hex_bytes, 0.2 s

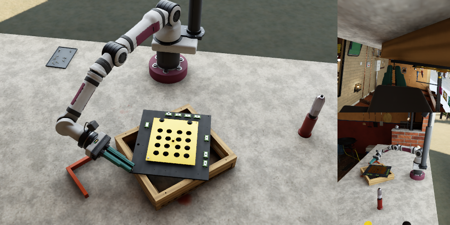R -124 881 586, 84 29 -46, 48 0 88, 6. Camera 966, 0 73 68, 100 0 0

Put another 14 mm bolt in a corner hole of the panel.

800800800800800800FFF
